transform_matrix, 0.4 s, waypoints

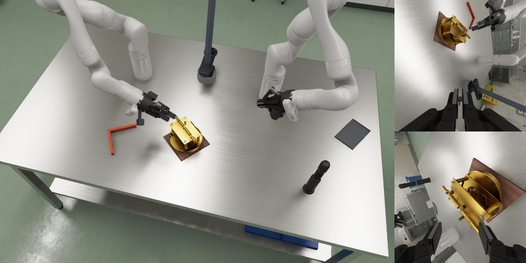R 397 -74 151, -4 81 -59, -24 -58 -78, 60. L 327 299 268, -23 -76 -61, -28 -54 79, 6. Camera 1139 258 1235, -54 -15 -83, -25 97 -1
right matrix: 0.970 -0.240 -0.037 0.397 -0.112 -0.578 0.809 -0.074 -0.215 -0.780 -0.587 0.151; gripper: 0.060
left matrix: 0.930 -0.284 -0.233 0.327 -0.357 -0.544 -0.759 0.299 0.089 0.789 -0.608 0.268; gripper: 0.006

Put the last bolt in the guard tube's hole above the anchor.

right matrix: 0.970 -0.239 -0.037 0.397 -0.112 -0.577 0.809 -0.074 -0.215 -0.781 -0.587 0.151
left matrix: 0.725 -0.644 -0.245 0.369 -0.479 -0.215 -0.851 0.212 0.496 0.734 -0.464 0.255; gripper: 0.000
